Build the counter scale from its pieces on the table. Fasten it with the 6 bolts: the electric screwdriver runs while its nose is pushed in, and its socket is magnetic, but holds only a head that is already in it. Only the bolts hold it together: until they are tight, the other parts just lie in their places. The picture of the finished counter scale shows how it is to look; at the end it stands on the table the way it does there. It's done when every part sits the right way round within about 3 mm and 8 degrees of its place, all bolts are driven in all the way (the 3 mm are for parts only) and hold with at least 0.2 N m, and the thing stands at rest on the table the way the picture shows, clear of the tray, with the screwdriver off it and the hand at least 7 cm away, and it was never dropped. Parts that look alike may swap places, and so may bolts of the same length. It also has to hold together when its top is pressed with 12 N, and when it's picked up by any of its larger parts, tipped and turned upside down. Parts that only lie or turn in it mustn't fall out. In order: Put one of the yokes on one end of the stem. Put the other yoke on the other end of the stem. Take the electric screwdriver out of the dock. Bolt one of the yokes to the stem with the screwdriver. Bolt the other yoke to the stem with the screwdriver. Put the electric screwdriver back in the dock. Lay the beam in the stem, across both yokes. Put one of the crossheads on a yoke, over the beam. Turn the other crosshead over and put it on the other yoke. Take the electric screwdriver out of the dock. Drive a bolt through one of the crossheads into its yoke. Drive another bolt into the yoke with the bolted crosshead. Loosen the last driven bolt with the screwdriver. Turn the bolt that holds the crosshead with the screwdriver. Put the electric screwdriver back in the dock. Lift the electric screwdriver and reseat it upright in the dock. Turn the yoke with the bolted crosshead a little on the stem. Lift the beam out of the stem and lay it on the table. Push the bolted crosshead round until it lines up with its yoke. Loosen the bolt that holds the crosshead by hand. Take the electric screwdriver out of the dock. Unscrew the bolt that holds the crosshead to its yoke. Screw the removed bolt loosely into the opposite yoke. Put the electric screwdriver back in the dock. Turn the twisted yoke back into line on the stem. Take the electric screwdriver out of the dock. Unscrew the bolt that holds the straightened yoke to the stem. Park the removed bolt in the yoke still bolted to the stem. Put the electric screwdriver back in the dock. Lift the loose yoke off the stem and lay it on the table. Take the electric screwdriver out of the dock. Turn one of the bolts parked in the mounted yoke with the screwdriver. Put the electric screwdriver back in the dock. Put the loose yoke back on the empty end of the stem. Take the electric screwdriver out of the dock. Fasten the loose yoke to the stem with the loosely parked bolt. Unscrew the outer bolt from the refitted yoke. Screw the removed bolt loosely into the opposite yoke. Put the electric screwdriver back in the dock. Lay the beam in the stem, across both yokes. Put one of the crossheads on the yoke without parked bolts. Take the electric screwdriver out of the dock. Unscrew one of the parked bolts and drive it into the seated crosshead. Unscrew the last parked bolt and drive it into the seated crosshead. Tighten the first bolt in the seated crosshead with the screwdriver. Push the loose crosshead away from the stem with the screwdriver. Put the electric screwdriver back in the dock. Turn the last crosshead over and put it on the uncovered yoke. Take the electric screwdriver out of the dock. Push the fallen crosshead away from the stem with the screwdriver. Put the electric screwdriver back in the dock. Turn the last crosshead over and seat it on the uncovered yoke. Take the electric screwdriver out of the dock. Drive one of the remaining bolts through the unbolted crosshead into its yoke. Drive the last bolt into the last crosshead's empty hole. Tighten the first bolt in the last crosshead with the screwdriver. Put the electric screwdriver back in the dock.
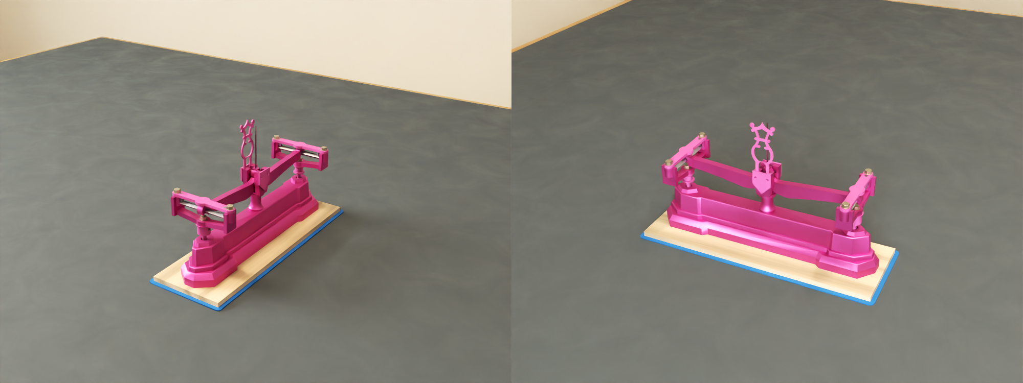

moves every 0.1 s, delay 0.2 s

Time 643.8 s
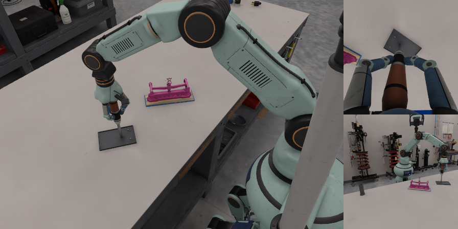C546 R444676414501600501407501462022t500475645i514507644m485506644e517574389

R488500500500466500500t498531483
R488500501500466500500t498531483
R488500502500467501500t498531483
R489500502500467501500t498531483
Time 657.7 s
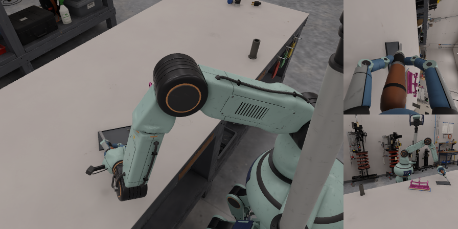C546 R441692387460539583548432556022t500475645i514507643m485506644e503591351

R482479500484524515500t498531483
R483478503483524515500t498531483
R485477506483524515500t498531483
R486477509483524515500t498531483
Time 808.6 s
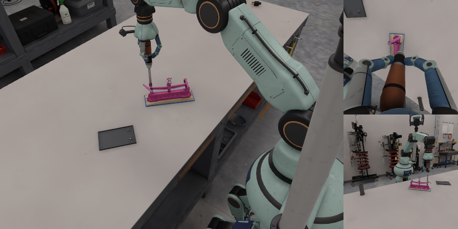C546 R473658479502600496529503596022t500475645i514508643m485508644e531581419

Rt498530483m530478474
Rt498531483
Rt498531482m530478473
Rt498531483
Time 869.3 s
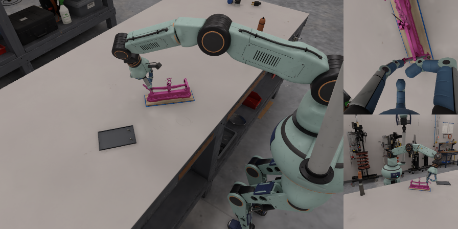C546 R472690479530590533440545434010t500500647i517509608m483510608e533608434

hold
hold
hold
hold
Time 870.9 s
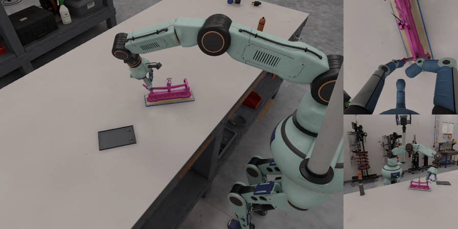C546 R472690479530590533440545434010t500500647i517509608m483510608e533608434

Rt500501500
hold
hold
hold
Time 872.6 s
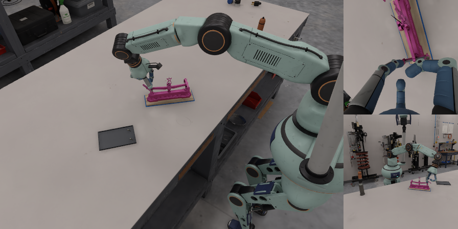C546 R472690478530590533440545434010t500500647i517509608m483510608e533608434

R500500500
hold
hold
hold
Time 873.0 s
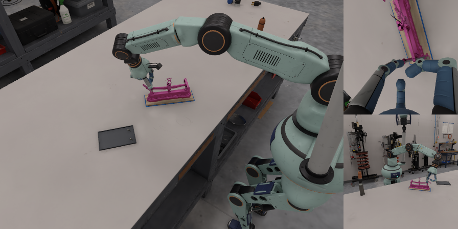C546 R472690478530590533440545434010t500500647i517509608m483510608e533608434

hold
hold
hold
hold
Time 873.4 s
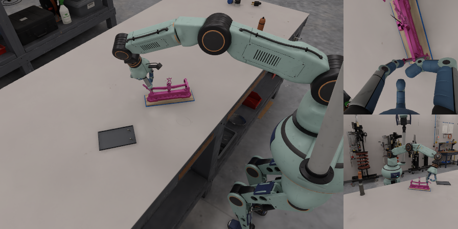C546 R472690478530590533440545434010t500500647i517509608m483510608e533608434

hold
Rt500501499
R500502500
R500504500
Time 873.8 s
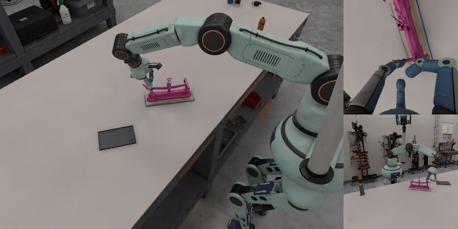C546 R472690478530590533440545434010t500500647i517509608m483510608e533608434

R500506500
R500507500
R500507500
R500508500
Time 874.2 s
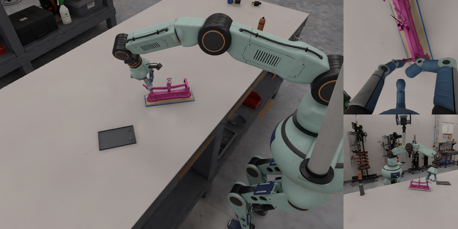C546 R472690478530589533440545434010t500500646i517509608m483510608e533608434

hold
R500509500
hold
Rt500502500
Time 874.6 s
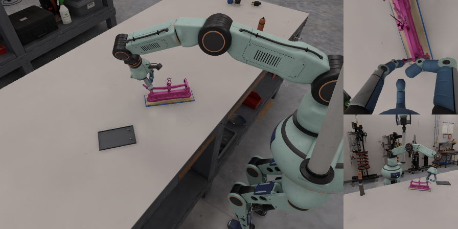C546 R472690478530589533440545434010t500499646i517509608m483510608e533608434

hold
hold
hold
R500508501t500503500
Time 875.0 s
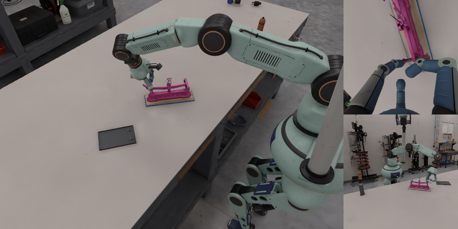C546 R472690478530589533440545434010t500499646i517509608m483510608e533608434

hold
R500509500
Rt500502500
hold
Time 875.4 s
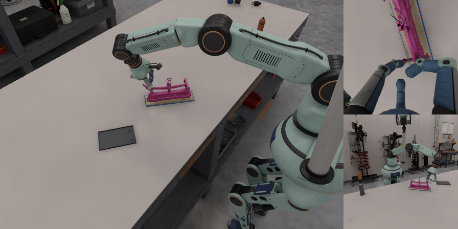C546 R472690478530589533440545434010t500500647i517509608m483510608e533608434

Rt500502500
hold
hold
hold
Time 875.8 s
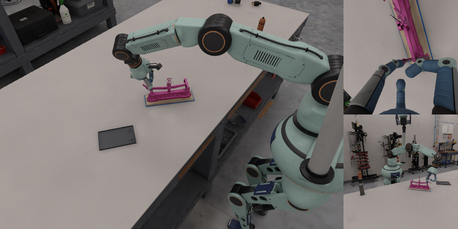C546 R472690478530589533440545434010t500500647i517509608m483510608e533608434

hold
hold
R500509501500499499500
R500509500500496499500
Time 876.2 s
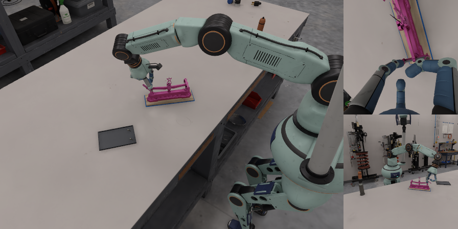C546 R472690478530589533440545434010t500500647i517509608m483510608e533608434

R500509500500494500500
R501509500499493500500
R501509500499493500500t500502499
R500509500500493500500
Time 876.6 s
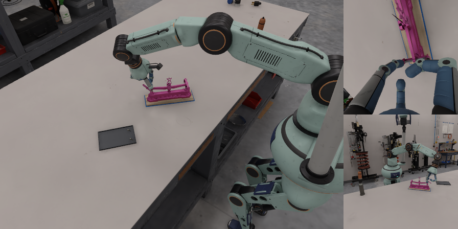C546 R472690478529589535443545431010t500500647i517509608m483510608e533606433

R500509500500493499500
R500509500499493499500
R500509500499493500500
R501508500499493500500
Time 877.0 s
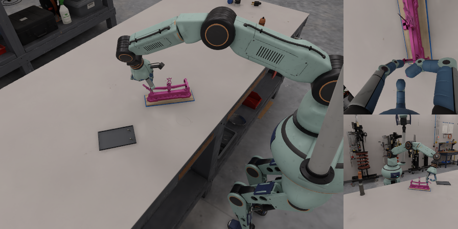C546 R472690478525589538452546425010t500500646i517509608m483510608e534601433

R500509500500494500500
R500509500
R500509500499499499500t500501500
hold
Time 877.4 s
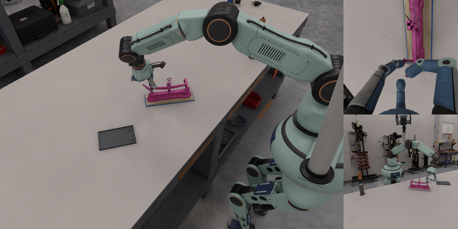C546 R472690478521589541458545421010t500500646i517509608m483510608e535598432

hold
hold
hold
Rt500501501
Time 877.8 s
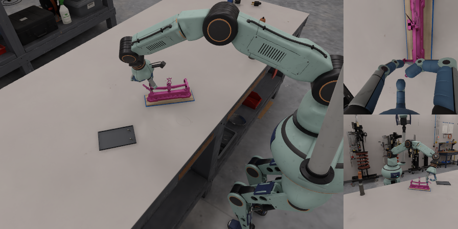C546 R472690478521589540459545421010t500500646i517509608m483510608e535598432

hold
hold
hold
Rt500501500
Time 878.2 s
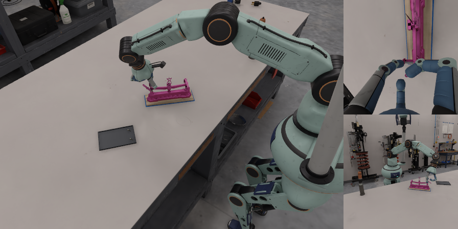C546 R472690478521589540459545421010t500500647i517509608m483510608e535598432

hold
hold
hold
hold
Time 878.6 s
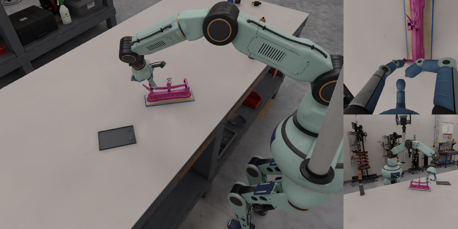C546 R472690478521589540459545421010t500500647i517509608m483510608e535598432

hold
hold
hold
hold
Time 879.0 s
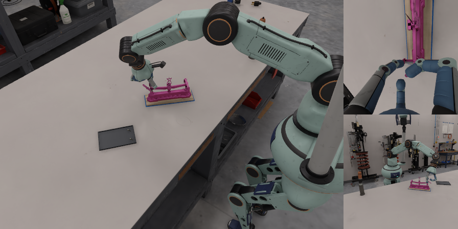C546 R472690478521589540459545421010t500500647i517509608m483510608e535598432

Rt500500499
Rt500500499
Rt500501500
R500508500
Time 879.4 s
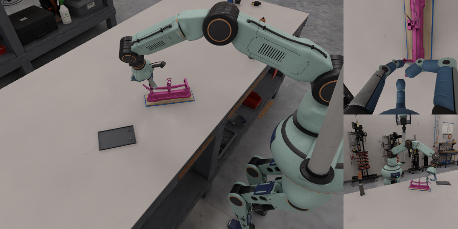C546 R472690478521589540459545421010t500500647i517509608m483510608e535598432

hold
hold
hold
hold
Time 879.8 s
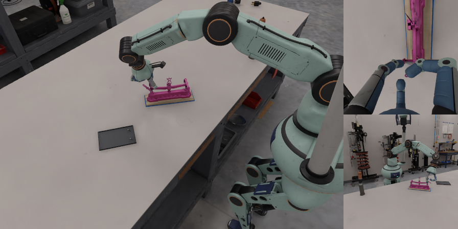C546 R472690478521589540459545421010t500500646i517509608m483510608e535598432

hold
hold
Rt500501501
hold
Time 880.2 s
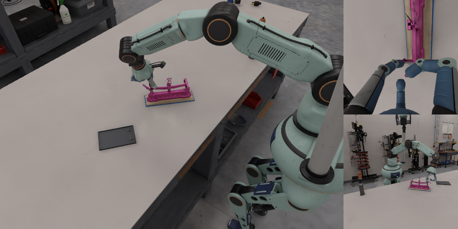C546 R472690478521589540459545421010t500500646i517509608m483510608e535598432

hold
hold
Rt500501500
hold
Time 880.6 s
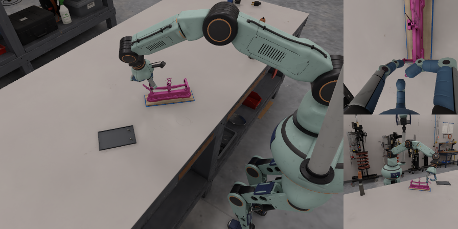C546 R472690478521589540459545421010t500500647i517509608m483510608e535598432

hold
hold
hold
hold
